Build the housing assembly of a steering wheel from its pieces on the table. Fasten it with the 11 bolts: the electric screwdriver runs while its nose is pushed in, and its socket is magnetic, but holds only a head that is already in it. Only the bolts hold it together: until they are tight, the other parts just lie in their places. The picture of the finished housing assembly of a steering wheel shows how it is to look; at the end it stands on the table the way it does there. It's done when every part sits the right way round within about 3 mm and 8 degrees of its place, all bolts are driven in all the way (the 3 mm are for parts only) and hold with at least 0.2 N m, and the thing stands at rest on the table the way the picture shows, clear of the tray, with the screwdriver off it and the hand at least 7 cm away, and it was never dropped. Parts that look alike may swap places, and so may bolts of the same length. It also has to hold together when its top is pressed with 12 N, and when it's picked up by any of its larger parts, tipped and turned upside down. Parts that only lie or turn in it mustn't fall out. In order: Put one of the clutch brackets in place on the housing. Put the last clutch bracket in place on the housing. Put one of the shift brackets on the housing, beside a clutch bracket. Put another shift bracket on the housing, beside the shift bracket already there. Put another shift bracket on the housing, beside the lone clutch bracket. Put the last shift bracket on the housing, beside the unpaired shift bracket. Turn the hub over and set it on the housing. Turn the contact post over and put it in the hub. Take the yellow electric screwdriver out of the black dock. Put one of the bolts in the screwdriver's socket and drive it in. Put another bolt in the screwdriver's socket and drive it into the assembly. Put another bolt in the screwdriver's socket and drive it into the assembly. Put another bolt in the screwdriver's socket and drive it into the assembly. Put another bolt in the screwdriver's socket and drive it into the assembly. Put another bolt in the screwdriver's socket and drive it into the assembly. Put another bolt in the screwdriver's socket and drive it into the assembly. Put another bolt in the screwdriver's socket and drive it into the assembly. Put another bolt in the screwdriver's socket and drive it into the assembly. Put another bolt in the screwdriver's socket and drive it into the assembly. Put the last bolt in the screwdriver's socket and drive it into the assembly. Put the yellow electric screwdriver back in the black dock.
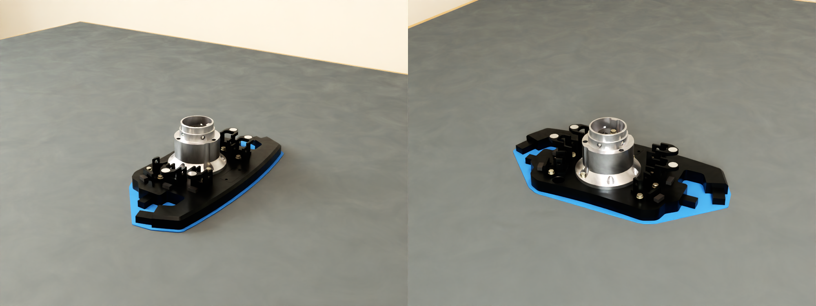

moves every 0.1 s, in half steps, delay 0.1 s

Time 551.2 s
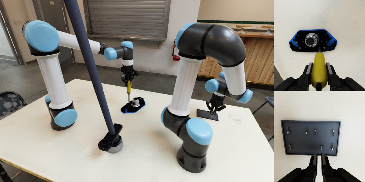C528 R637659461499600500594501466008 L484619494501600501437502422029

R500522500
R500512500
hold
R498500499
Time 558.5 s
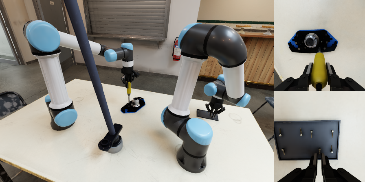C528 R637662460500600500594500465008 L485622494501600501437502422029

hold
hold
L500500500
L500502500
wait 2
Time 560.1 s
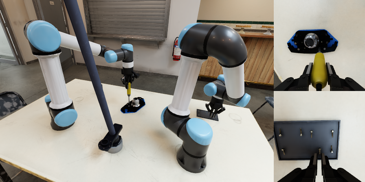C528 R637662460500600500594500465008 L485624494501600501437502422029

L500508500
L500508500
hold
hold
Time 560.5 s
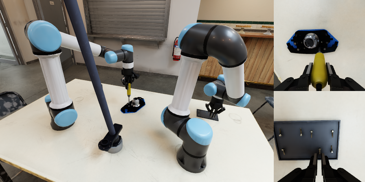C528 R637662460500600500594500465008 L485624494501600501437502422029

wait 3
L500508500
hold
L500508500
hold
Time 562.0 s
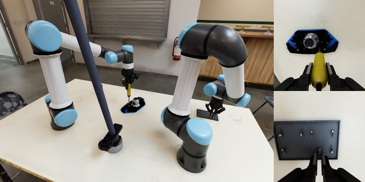C528 R637662460500600500594500465008 L485625494501600501437502422029

L500508500
hold
L498508499
hold
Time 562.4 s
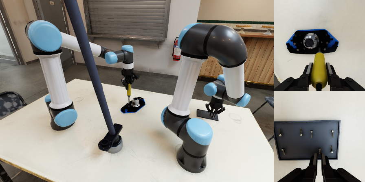C528 R637662460500600500594500465008 L485625494501600501437502422029

L500510500
hold
L500508500
hold
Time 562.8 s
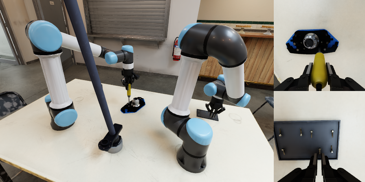C528 R637662460500600500594500465008 L485626494501600501437502422029

hold
hold
hold
hold
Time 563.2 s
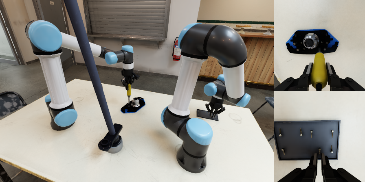C528 R637662460500600500594500465008 L485626494501600501437502422029

hold
L500508500
hold
hold
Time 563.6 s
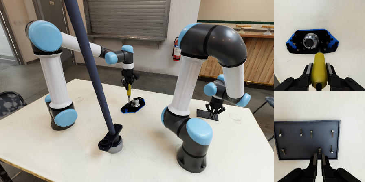C528 R637662460500600500594500465008 L485626494501600501437502422029

hold
L498508499
hold
L500508500
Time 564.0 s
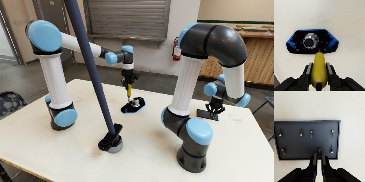C528 R637662460500600500594500465008 L485626494501600501437502422029

hold
L500508500
hold
hold
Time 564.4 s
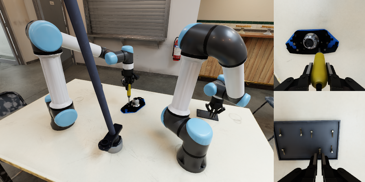C528 R637662460500600500594500465008 L485626494501600501437502422029

hold
L500508500
hold
hold
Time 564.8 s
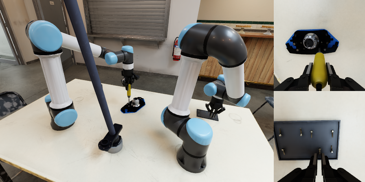C528 R637662460500600500594500465008 L485626494501600501437502422029

L500508500
hold
hold
L498508499
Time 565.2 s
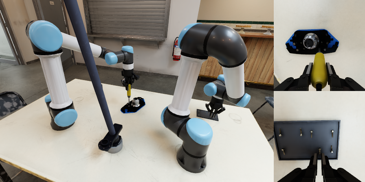C528 R637662460500600500594500465008 L485626494501600501438501421029

R500502500
R502504501
hold
R500504500 L500510500
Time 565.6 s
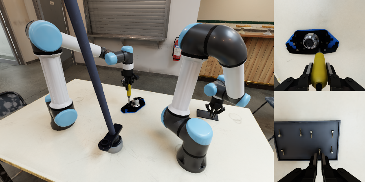C528 R637663460500600500594500465008 L485627494501600501437502422029

R500506500
R500506500
R500504500
R500504500
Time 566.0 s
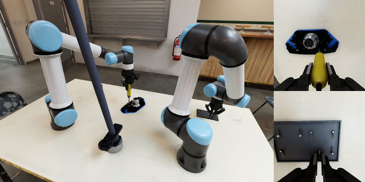C528 R637664460500600500594500465008 L485627494501600501437502422029

R500504500 L500508500
R502504501
R500504503
R499506502
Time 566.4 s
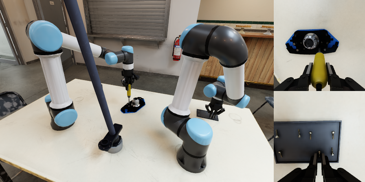C528 R637665461500600500594500465008 L485627494501600501437501422029

hold
R500504500
R500504500
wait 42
R501502498
hold
hold
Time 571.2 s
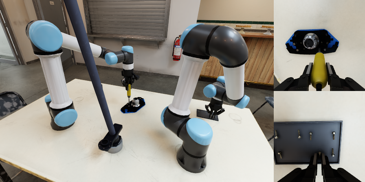C528 R637665461500600500594500465008 L485627494501600501437501422029

hold
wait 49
R500502500500500500503
R500502500500500500497
hold
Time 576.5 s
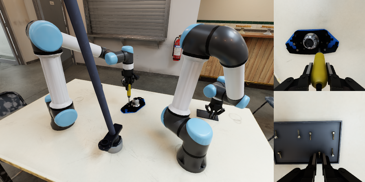C528 R638665461500600500594500465003 L485627494501600501437501422029

R498496499
R498502499
R500494500
R500476503
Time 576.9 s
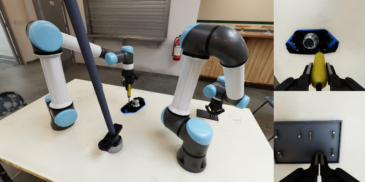C528 R637665460500600500594500465002 L485627494501600501437501422029

R493464505499494504500
R482458506498484509500
R467462511497472516500
R450470518495462524500
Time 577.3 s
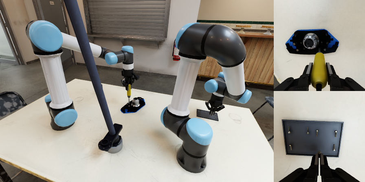C528 R633657462494600499597506476002 L485627494501600501437501422029

R442476521496458529500
R438484523498456530500
R436488522501456533500
R434492522502456534500
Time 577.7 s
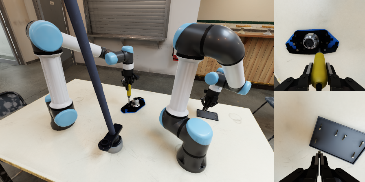C528 R620653467474596492596526508002 L485627494501600501437501422029

R435496523505458534500
R434500525507460535500
R434500525510460535500
R435500523512462535500
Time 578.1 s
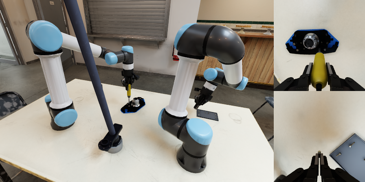C528 R606652472456588485580547538002 L485627494501600501437502422029

R435500523514462536500 L500498500
R437500525515464537500 L500482500
R435502523517466538500 L506462500
R435502520520466538500 L511440499
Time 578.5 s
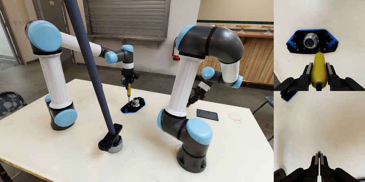C528 R591652477438576480552558563002 L485622494502600501437502422029

R438502520520468538500 L528426498
R438502523521470540500 L554420499
R438502523524472539500 L575424499
R434502522526474541500 L586434498
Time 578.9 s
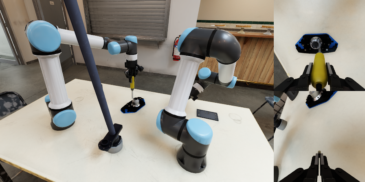C528 R577652481425561475518556581002 L496606494501600502437502422029

R436504522526476541500 L591448499498500499500
R435504523529478540500 L598458497
R437502525530482542500 L603470497
R437500525530482542500 L608480498
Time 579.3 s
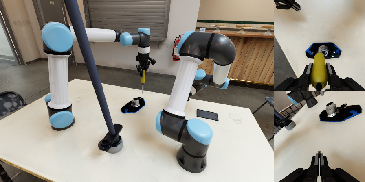C528 R563652486414542471489539591002 L517596493501600501437502422029

R437500525530484542500 L605498501
R438500523532488543500 L605514501
R446498520528492538500 L587532501
R457498519522494530500 L555542500
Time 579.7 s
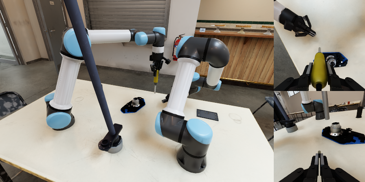C528 R550652491408523469471512595002 L539599493501600501437501422029

R468498515516496522500 L528540498
R481500510511498515500 L510530498
R490500505 L500516500
R497500503502500504500
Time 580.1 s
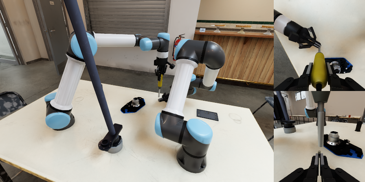C528 R546652493406516469468500595002 L543606493502600501437502422029

hold
L500498500
hold
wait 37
L500502500
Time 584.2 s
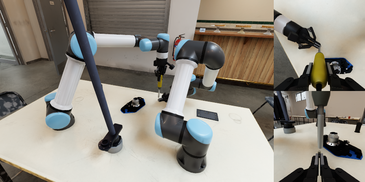C528 R545652493406515469468500595002 L542606493502600501437502422029

L500508497
L495512496
L493512496
L497508500
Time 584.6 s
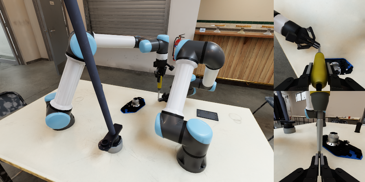C528 R546652493406515469468500595002 L542608492502600501437502422029

L505502504
L506500502
L506498500
L504498495
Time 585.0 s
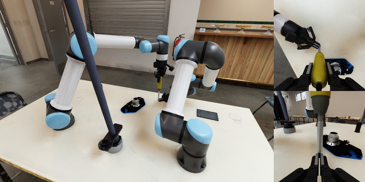C528 R546652493406515469468500595002 L542609493502600501437502422029

L500498494
L494498498
L492498501
L496498502
